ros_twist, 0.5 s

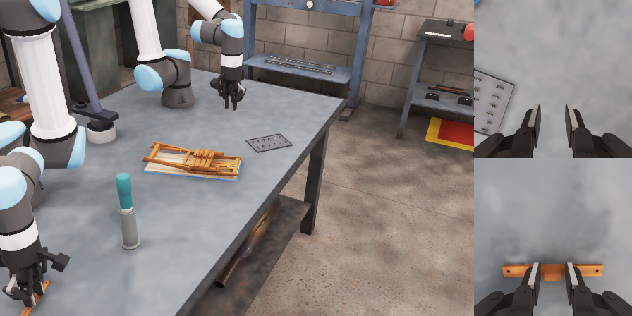R 403 -662 31, 0 0 -100, 33 -94 0, 28. L 400 256 132, -1 0 -100, -97 26 1, 28. Camera 1077 -1069 772, -38 78 -51, 89 45 3

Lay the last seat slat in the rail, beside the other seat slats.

right_twist: {linear: {x: 0.000, y: 0.000, z: 0.006}, angular: {x: 0.00, y: 0.00, z: 0.00}}
right_gripper: {position: 0.000}
left_twist: {linear: {x: 0.000, y: 0.000, z: 0.000}, angular: {x: 0.00, y: 0.00, z: 0.00}}
left_gripper: {position: 0.028}
